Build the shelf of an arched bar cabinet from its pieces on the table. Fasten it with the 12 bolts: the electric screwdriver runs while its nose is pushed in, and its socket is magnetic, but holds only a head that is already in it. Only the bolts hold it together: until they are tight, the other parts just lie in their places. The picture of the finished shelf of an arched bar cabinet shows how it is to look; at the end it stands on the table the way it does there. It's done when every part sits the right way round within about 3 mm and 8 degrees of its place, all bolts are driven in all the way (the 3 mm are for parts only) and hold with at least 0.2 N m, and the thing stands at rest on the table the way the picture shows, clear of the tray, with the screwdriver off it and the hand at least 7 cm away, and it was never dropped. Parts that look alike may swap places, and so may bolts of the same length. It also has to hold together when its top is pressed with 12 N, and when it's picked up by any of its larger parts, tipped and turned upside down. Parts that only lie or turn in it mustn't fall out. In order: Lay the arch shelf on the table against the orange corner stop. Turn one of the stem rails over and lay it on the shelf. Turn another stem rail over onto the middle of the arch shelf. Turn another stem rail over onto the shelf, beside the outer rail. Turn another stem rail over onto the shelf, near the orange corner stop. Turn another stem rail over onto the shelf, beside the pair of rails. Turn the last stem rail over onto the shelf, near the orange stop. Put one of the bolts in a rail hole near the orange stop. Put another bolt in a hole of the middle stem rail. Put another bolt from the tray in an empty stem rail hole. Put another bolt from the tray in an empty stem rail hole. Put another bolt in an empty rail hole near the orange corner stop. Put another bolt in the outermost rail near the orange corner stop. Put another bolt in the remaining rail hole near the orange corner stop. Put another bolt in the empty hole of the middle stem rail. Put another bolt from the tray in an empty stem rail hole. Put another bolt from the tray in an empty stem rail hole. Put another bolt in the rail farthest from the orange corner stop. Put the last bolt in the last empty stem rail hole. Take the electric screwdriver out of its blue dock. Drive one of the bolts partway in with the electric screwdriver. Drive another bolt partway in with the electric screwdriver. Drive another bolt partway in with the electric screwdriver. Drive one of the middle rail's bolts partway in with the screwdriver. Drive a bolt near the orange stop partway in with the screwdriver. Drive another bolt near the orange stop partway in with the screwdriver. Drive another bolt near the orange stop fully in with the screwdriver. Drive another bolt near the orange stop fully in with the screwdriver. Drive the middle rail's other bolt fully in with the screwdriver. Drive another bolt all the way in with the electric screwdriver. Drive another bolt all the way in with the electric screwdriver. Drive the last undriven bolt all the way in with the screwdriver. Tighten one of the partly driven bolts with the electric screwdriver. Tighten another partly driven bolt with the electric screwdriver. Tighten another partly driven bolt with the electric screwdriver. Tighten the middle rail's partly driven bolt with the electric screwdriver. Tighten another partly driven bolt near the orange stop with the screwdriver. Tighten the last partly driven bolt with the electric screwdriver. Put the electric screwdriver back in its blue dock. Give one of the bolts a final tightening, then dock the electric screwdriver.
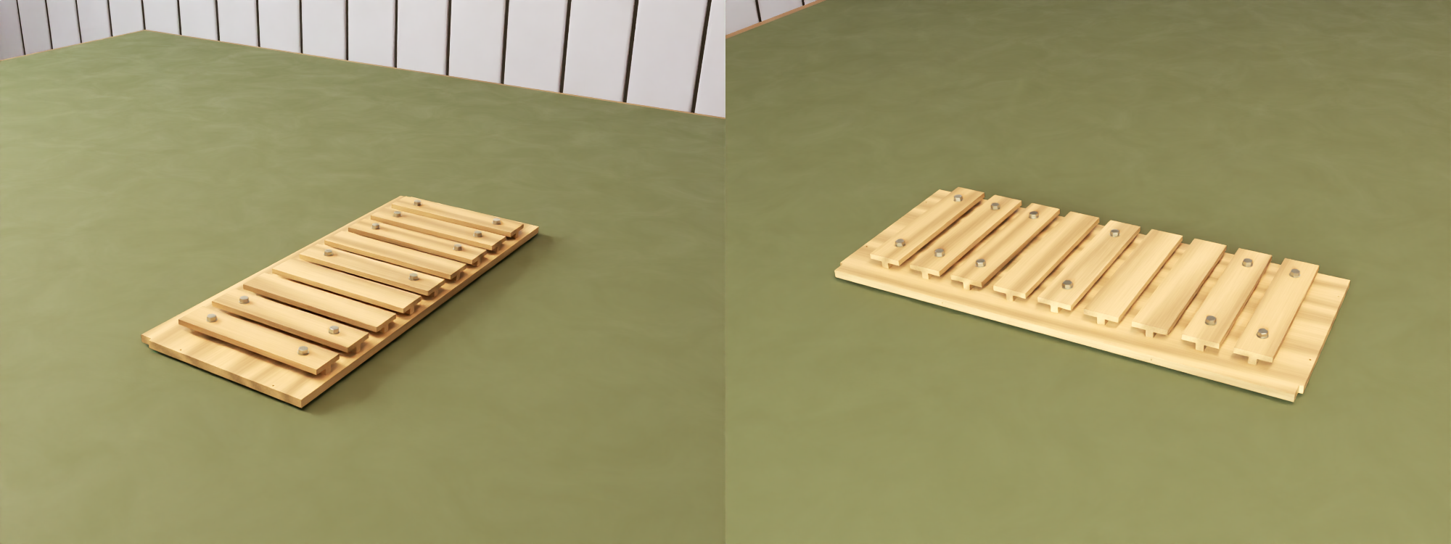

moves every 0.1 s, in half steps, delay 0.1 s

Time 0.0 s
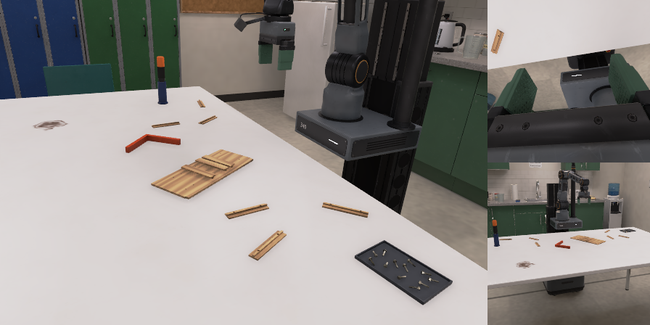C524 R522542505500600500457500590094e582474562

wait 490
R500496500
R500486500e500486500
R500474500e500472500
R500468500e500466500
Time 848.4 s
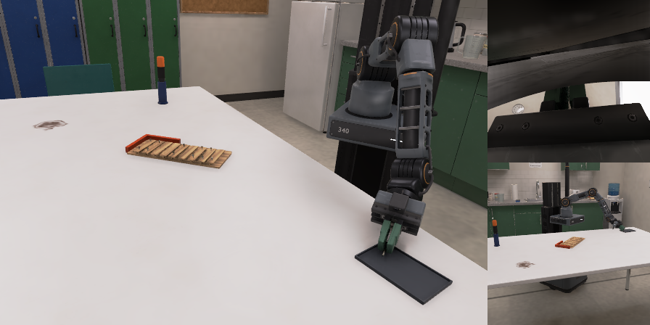C524 R574611401453549426584500446006e603517487

R500478500
R499478502
R495484506499504496500
R490490514498512492500
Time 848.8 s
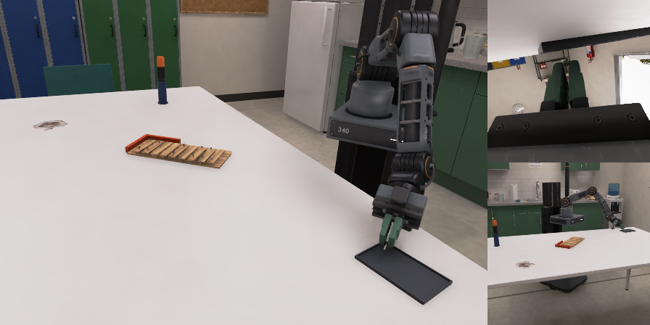C524 R574606402453549426584499446006e603513489

R479490527493522485500
R469486541490532480500
R460484554486542475500
R456482560483550472500
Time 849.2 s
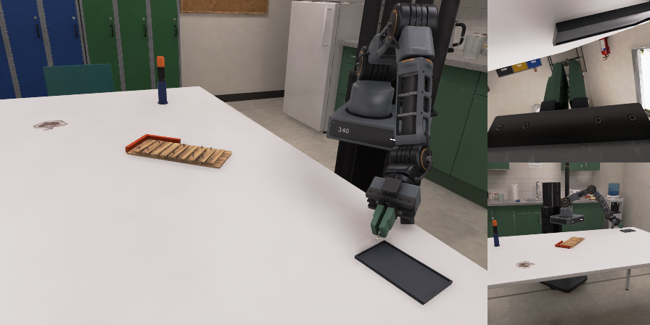C524 R569604408446551433572486432006e602508491

R454482562480552470500
R453482565479552471500
R453486565477554474500
R455490564477554474500
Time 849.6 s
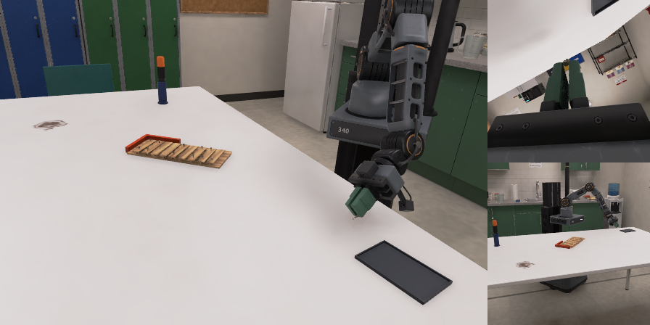C524 R559600422435555448536461415006e600502496

R455492564475554474500
R455494564476554476500
R457498564475554479500
R457500564475554479500
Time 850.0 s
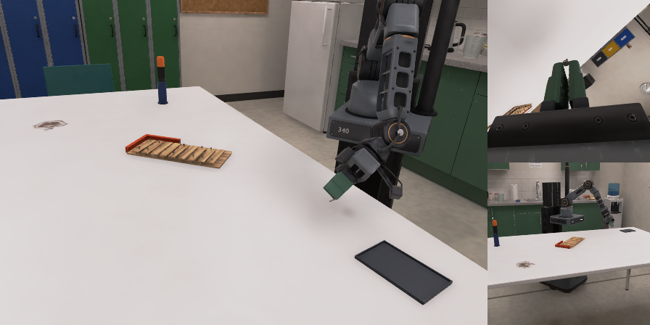C524 R550599436428560465492443418006e596497500

R457502564473552479500
R456500562473552481500
R458502561474554483500
R458502561472554484500
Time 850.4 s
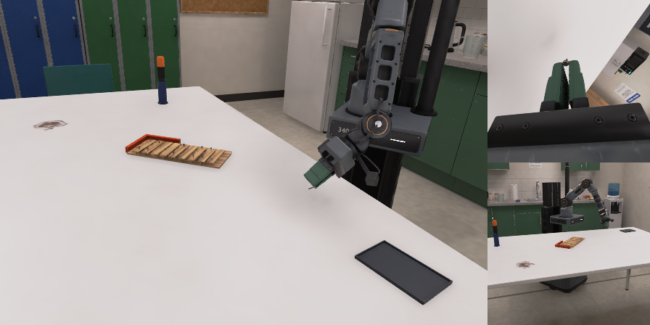C524 R540599450427566481454432443006e591495504

R460502560473554485500
R460504560473554485500
R460504560471554486500
R460502560471554488500
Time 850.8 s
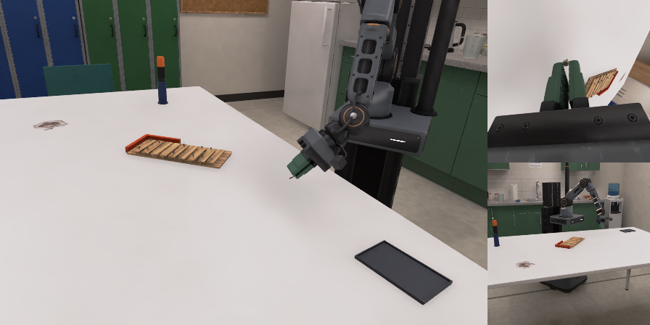C524 R531600463430572495430431482006e585493508

R460502560472556490500
R461504558472556490500
R461504556472554492500
R461502556473554494500
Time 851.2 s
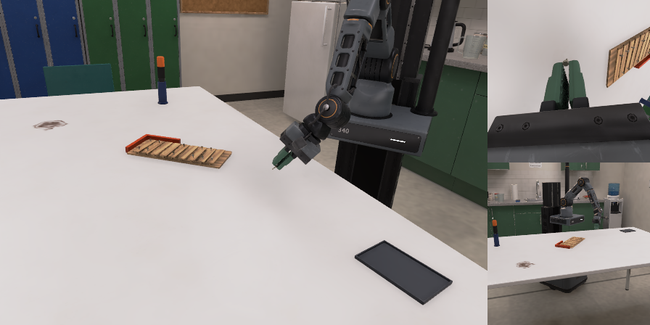C524 R523601476437577507427438528006e579491513

R460502554473556494500
R461502556473556494500
R461502556473556494500
R460500554474556496500
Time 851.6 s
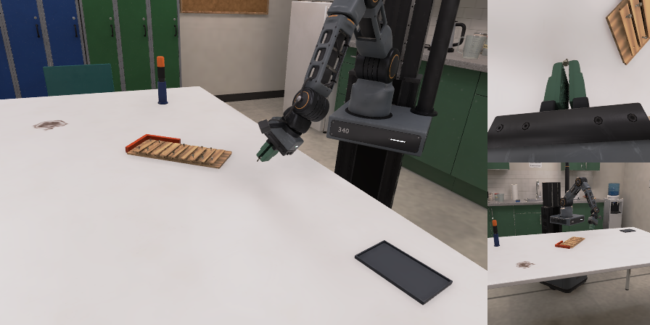C524 R514601489446583515445451568006e573491519

R458500553474556497500
R458500553474556497500
R458502553474556497500
R456502553474558497500
